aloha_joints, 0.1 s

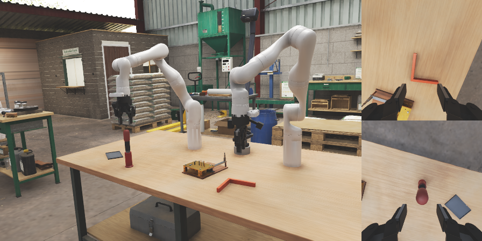R joints -29 31 -28 76 13 75 16, 558 -428 1029, 3 2 -100, 26 -97 -1, 59. L joints -24 33 -52 99 29 63 37, 481 249 952, 0 0 -100, 97 26 0, 60. Camera 1568 829 1297, -75 -63 -18, -64 77 -5
[-0.412, 0.577, -0.916, 1.725, 0.509, 1.095, 0.644, 0.71, -0.500, 0.535, -0.489, 1.332, 0.231, 1.307, 0.277, 0.69]

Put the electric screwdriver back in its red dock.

done
